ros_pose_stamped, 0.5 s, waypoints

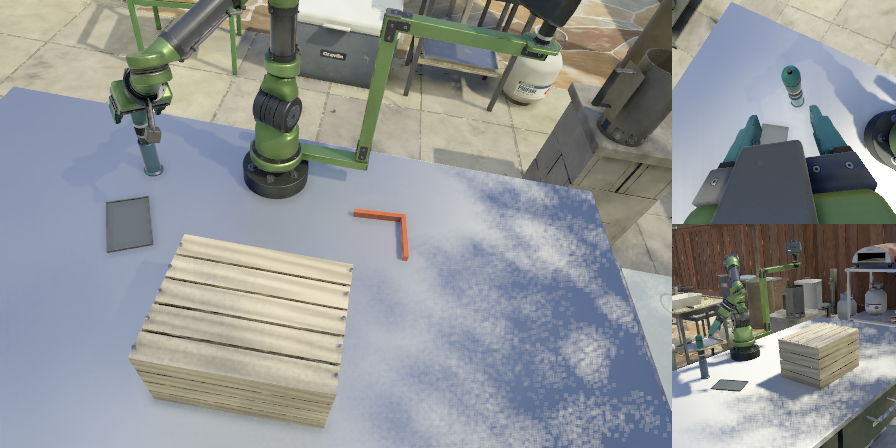R 128 -265 245, -41 -46 -79, -68 73 -7, 70. Camera 820 168 840, -64 1 -77, -13 98 12
pose: {position: {x: 0.1285, y: -0.2649, z: 0.2454}, orientation: {x: 0.334, y: -0.885, z: 0.149, w: 0.288}}
gripper: {position: 0.0704}

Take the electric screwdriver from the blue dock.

pose: {position: {x: 0.0900, y: -0.2790, z: 0.2132}, orientation: {x: 0.317, y: -0.868, z: 0.130, w: 0.358}}
